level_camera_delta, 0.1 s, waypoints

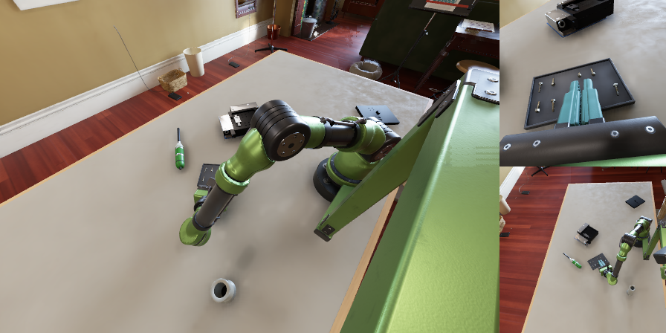R -96 517 325, 16 37 91, 99 0 -17, 6. Camera 537, 0 81 59, 100 0 0

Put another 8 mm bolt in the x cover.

R504481513500499500494
